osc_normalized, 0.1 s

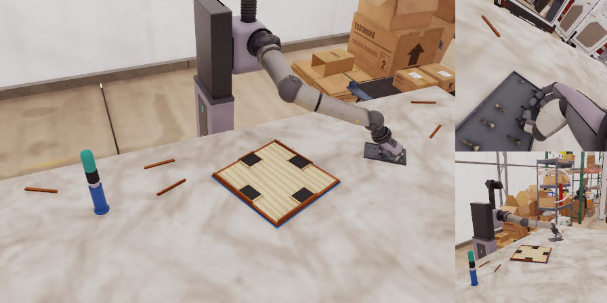R 353 -631 3, 12 24 -96, 71 -70 -9, 5, tips 14 27 90, 15 52 91, 6 37 62, -8 34 55. Base. Camera -592 -1496 914, 27 74 -61, 94 -35 0

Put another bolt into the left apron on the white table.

[-0.002, -0.003, -0.002, 0.000, 0.000, 0.000, 0.88, 0.000, 0.000, 0.000, 0.000, 0.000, 0.000, 0.000, 0.000, 0.000, 0.000, 0.000, 0.000, 0.000, 0.000, 0.000]
